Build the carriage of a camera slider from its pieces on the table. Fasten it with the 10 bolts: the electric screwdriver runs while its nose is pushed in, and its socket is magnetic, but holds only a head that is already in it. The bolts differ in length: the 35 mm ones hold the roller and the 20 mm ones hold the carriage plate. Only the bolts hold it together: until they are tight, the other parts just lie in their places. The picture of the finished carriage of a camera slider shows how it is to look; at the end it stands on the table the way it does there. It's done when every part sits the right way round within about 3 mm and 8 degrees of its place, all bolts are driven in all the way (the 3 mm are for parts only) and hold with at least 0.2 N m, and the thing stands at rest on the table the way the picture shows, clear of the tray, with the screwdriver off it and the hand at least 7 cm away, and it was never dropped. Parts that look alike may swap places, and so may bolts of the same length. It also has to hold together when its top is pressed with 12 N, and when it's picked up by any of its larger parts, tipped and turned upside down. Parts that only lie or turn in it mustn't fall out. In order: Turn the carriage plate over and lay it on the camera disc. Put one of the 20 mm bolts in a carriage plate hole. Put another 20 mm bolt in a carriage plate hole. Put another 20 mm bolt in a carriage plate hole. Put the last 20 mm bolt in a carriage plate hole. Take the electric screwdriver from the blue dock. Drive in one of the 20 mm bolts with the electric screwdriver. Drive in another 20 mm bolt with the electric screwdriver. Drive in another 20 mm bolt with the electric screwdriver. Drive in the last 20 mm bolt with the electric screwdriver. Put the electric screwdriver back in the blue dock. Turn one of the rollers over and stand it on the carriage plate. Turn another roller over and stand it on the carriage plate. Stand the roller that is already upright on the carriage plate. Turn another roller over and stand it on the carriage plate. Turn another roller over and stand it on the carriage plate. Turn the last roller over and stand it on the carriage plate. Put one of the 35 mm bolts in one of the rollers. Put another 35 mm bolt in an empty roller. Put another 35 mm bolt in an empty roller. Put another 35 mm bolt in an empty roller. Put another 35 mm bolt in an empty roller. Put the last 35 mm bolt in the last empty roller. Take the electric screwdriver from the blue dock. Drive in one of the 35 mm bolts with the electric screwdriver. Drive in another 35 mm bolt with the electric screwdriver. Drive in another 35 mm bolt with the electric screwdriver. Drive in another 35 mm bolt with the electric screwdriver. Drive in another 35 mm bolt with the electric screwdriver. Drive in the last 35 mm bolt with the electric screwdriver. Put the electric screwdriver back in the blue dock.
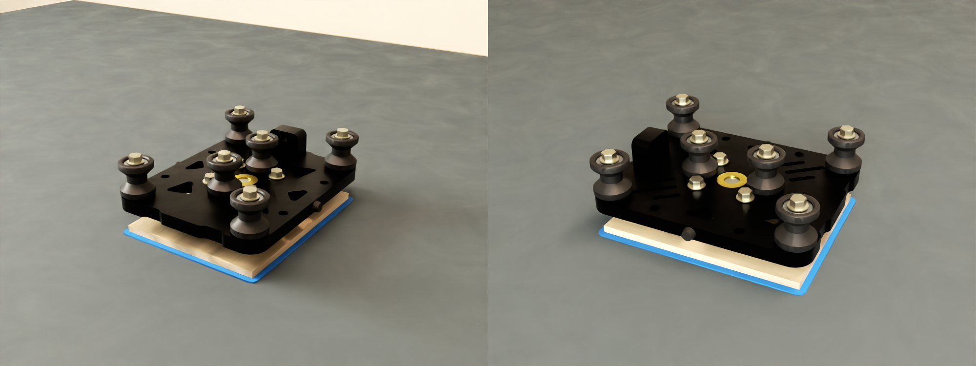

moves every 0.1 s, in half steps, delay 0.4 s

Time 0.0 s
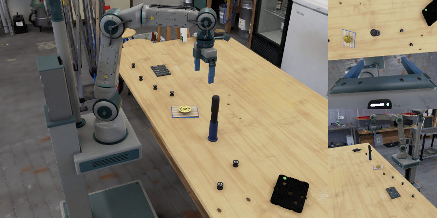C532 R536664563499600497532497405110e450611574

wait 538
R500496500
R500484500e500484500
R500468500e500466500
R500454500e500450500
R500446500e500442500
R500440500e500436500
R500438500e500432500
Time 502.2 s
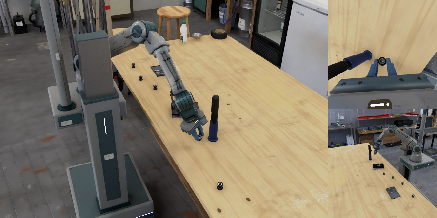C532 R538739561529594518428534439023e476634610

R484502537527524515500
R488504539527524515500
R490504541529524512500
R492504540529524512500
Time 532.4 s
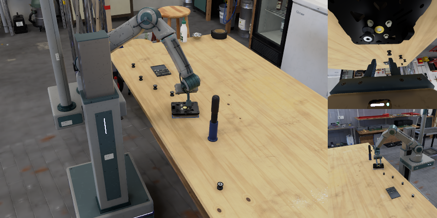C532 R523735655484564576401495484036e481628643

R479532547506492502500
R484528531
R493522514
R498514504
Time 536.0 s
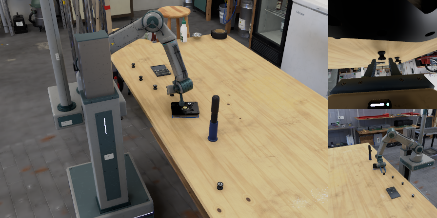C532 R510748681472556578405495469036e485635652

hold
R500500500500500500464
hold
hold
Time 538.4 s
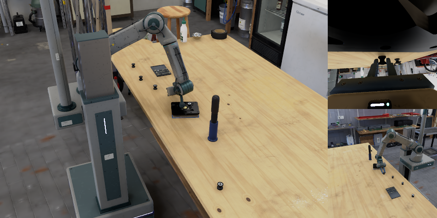C532 R510749681471556578405495468023e486637652

R516492497468508498500
R516498497464510498500
R516500495462510498500
R516500497462508498500
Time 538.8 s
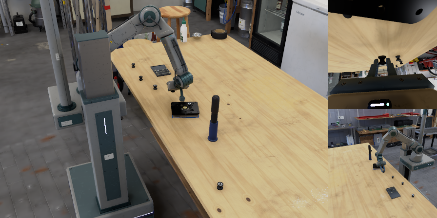C532 R511744680474563573404493472023e482630655

R516500497462508498500
R516500497464510498500
R516500495464510498500
R516500495464508498500
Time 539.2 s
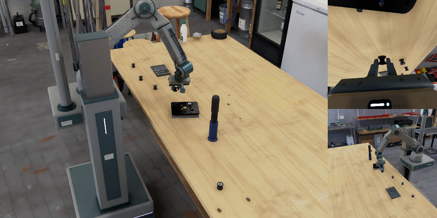C532 R515744679480581555402488481023e475623665

R516502497462508496500
R518502497462510496500
R518502497464510498500
R516504497464510498500
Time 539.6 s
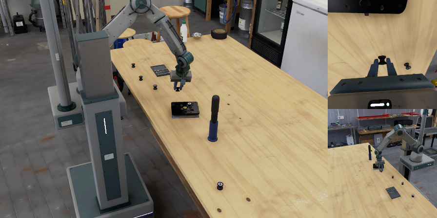C532 R519744677484593533401486491023e470621676

R516504497462508498500
R516504497462508498500
R518504497464510498500
R518504495464510496500
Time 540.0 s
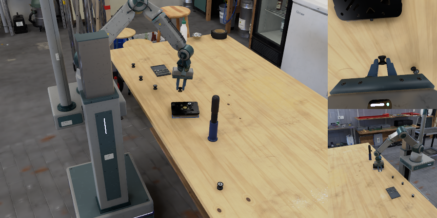C532 R522744676487599509401487502023e465624689

R516504495464508498500
R516506497462508498500
R516508497464510498500
R514508497466508498500
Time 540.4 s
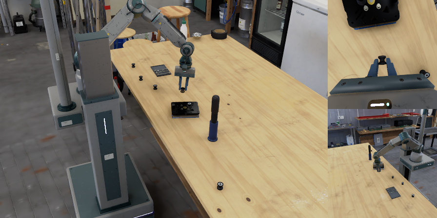C532 R526745675488598483401490512023e461633704

R514510495470506498500
R510518497478506497500
R506522498486504499500
R502522500492502500500
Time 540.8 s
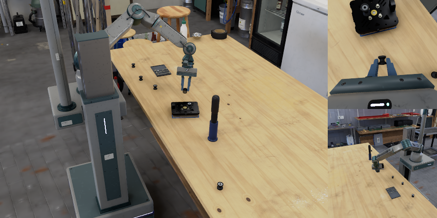C532 R529745674488590459402496520023e458646715

R500520500
R500516500
R500512498
hold
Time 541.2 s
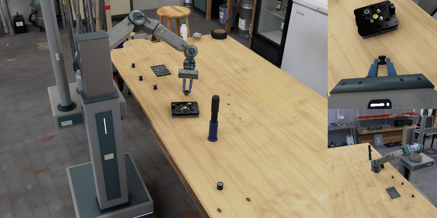C532 R531748674487584447403500524023e458658720

hold
hold
hold
hold
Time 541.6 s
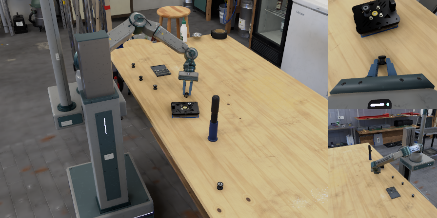C532 R531752673487583446403500524023e459661721

hold
R500500500500500500515
R500500500500500500511
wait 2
R500500500502500498500
R500498500506500498500
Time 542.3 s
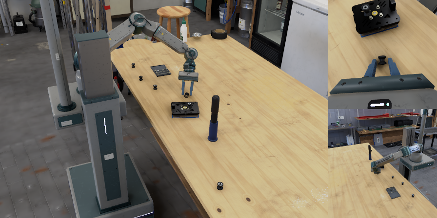C532 R531752673487583446403500524034e459661721

R500498500510500497500
R500500498518500497500
R500500498526500495500
R500498498532500494500
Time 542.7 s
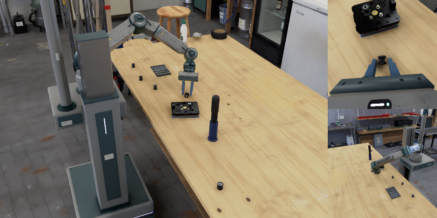C532 R531752673487584447403500524034e459661721

R500500500536500494500
R500500500538500492500
R500498498540500492500
R500498498540500492500
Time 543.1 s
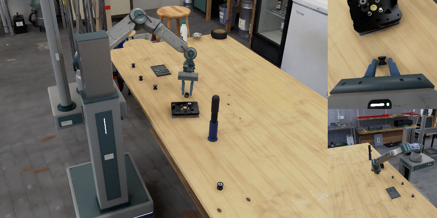C532 R531752673489590457403500524034e460654718

R500500498538500492500
R500500500538500492500
R500498498538500492500
R500498498540500492500
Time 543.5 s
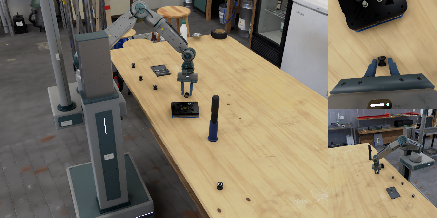C532 R531752673495599486403498524034e464640707

R498498498540500492500
R500498498538500494500
R500498498538500494500
R500500500538500492500
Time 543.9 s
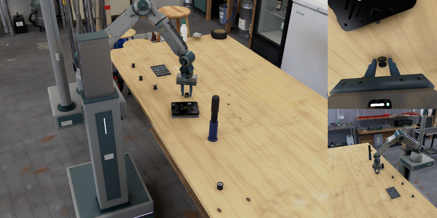C532 R531753673501599512403498523034e469630690

R498500498540500492500
R498500498540500492500
R500498498538500492500
R500498498534500494500
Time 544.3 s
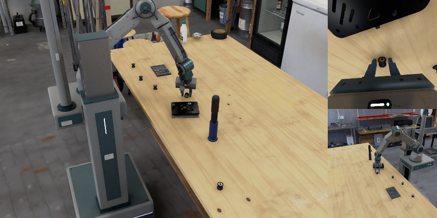C532 R531752673505593535403496522034e475625671

R500498498528500494500
R500500500520500497500
R500500502512500497500
R500500500
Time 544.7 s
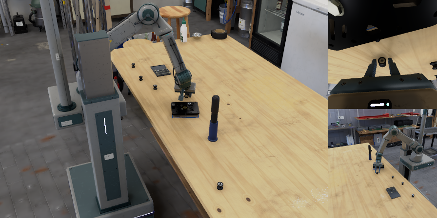C532 R531752673511578562402496521034e480627655

R500500500502500500500
hold
hold
hold
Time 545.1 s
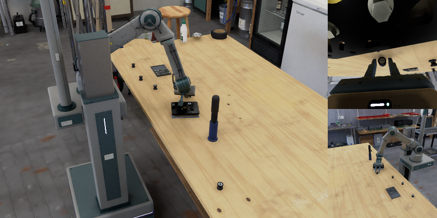C532 R531752673512570571402496521034e483631648

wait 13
R500502500
hold
hold
R500500502500500500467
hold
hold
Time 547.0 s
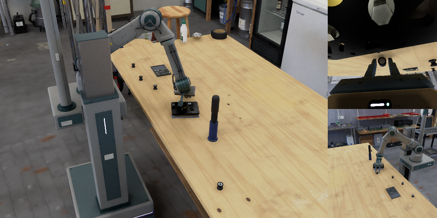C532 R531752673512569571402496521034e483631648

hold
hold
hold
hold
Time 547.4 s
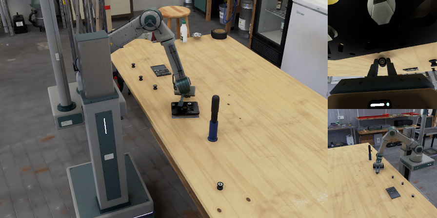C532 R531753674512569571402496521023e483631648

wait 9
R500496500
R500490500
R500482498
R498474496498500502500
R498468492492502504500
R495466488486506509500
R493470482481508513500
R493478474475512517500
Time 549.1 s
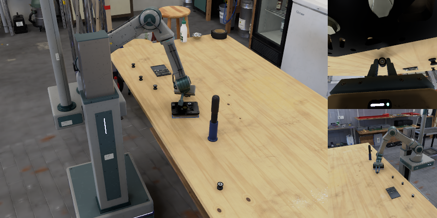C532 R531751673512569571402496521023e482630648

R492482470473512520500
R492486470471512520500
R492488468469514520500
R492490468469514520500
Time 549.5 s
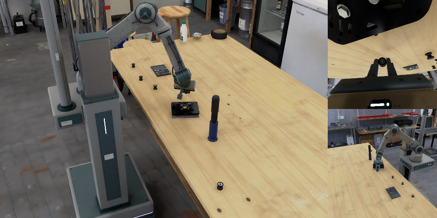C532 R530744671510576564403492525023e477623652

R490490470469514520500
R492490470469514522500
R492490470469514522500
R492492468471512522500
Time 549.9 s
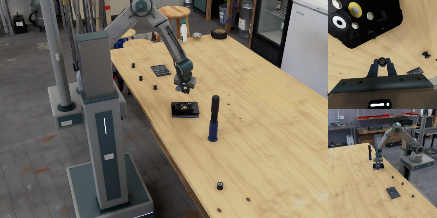C532 R528742665505587550407486534023e472618660

R490492470471512520500
R490492470469514520500
R490492470469514520500
R492492470469514522500
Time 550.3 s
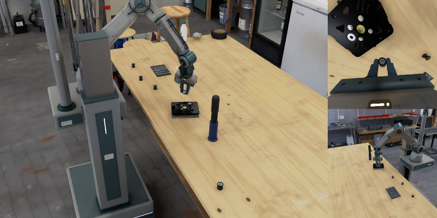C532 R526739657494596527415481549023e470619671

R492492468469514522500
R492492470469512520500
R492494470471512520500
R492496470471514520500
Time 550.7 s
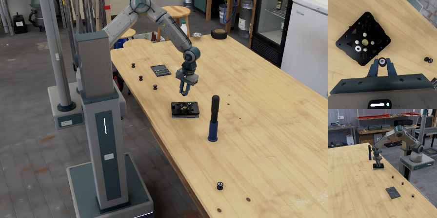C532 R524737650482598507423481561023e470624681

R490496470471514520500
R490496470469512520500
R490498470469512522500
R492502470471514522500
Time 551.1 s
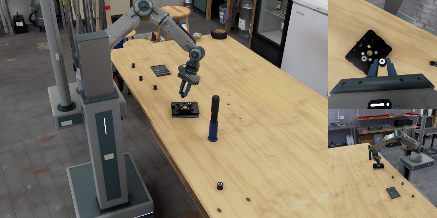C532 R522735643468594489432485572023e473633688

R492508472475512517500
R493516478479510513500
R495522486485506511500
R498528492490504507500
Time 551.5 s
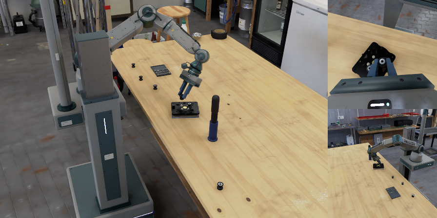C532 R520734637453584473441493580023e477644692

R500528494
R500520498
R500512500
hold
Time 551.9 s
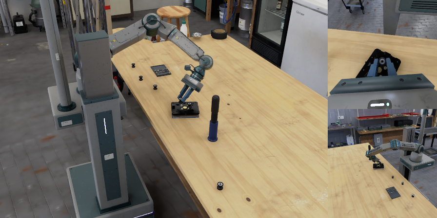C532 R518737632442573465448500585023e481655693

hold
R500500500
hold
hold
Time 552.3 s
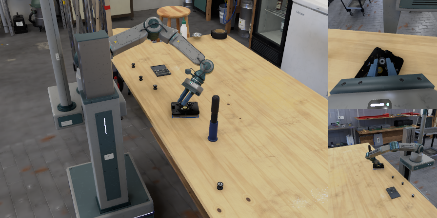C532 R518741632441572464448501586023e483659693

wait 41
R498504500
R498506500
R500508500
R500506498
R500504498
hold
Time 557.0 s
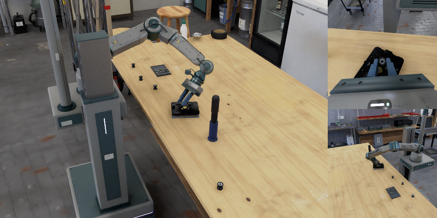C532 R518741632441572464448501586023e483659693

hold
hold
hold
hold
hold
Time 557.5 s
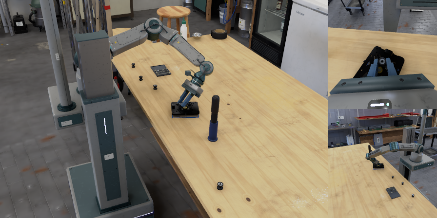C532 R518743631441572464448501586023e483660693

hold
hold
hold
hold
hold
R500500500500500500514
R500500500500500500507
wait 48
R498494500
R498488500
R496476504
R495468510502498498500
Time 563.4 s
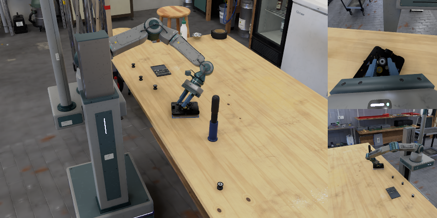C532 R518743631441572464448501586030e483660693

R487464527508494494500
R478466543511490489504
R465472562517486485500
R458480576521484483500
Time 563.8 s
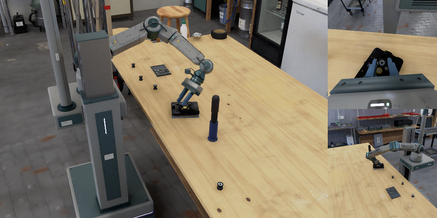C532 R518739632441572464448501586030e482658693

R453490587523482481500
R453498591523480479500
R451504591523480479500
R451508591525480479500
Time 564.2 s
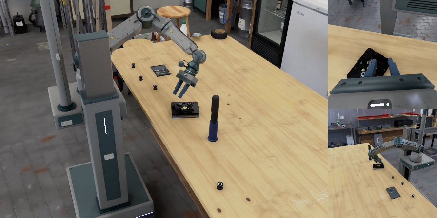C532 R514734640449579466443498582034e474646699

R451512591525480479500e426432496
R453514589525480479500
R453518589525480479500
R453524589525482479500
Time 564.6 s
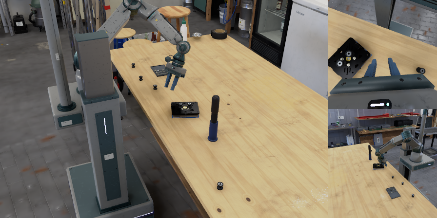C532 R504733659466590474431495572034e456629705

R455528585523482481500
R460532574519484483500
R469534556515488487500
R478532539512492491500
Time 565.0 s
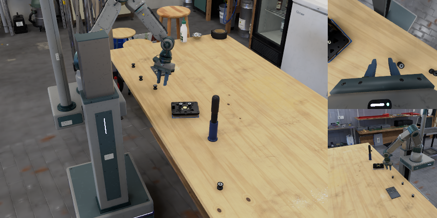C532 R494737680486598489419495559034e442617704

R491524521508496494500
R496516508
R498508502
hold
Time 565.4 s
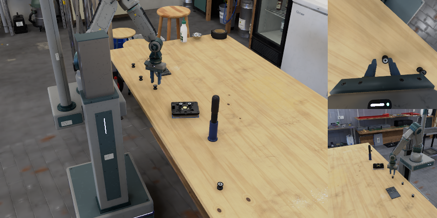C532 R486744695497600501413497549034e436612702

hold
R500500500
hold
hold
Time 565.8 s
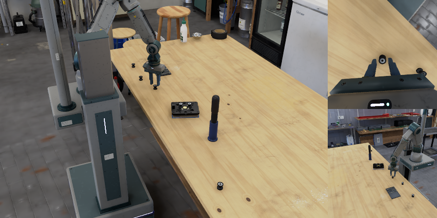C532 R485747697499600503412498548034e437612701

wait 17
R500504500
R500506500
R502512500
R502516500
R500518500
R500518500
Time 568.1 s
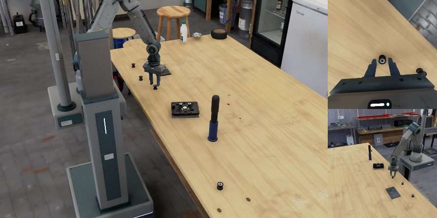C532 R485748697499600503413498548034e438612701

R500514502
R500510502
hold
hold
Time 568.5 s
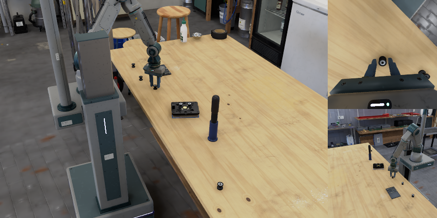C532 R486751697499600503413498548034e440614702

R500500498500500500466
hold
R500500500
hold
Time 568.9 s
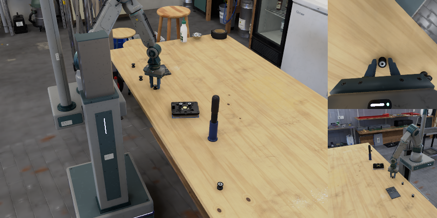C532 R486753697499600503412498548034e442616703

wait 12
R500494500
R500488500
R502476496
R505466488500502500500
R515458473500508500500
